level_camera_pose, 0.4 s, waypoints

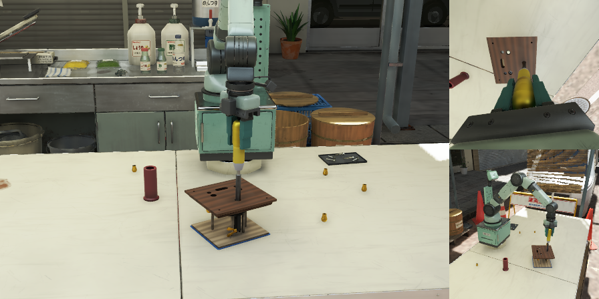R 38 444 1322, 0 100 0, 65 0 -76, 35. Camera 707, 0 33 94, 100 -1 0
R510611581500600500565500424035

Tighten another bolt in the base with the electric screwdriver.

R510612581500600499565500424025
